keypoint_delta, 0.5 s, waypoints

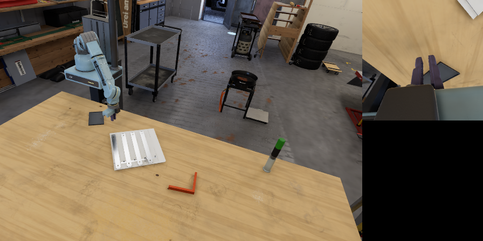R -335 879 1170, 0 100 0, -43 0 -90, 12. Base. Camera 1691, 7 58 81, 99 -12 0

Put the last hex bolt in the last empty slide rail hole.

R500500500 B500431500
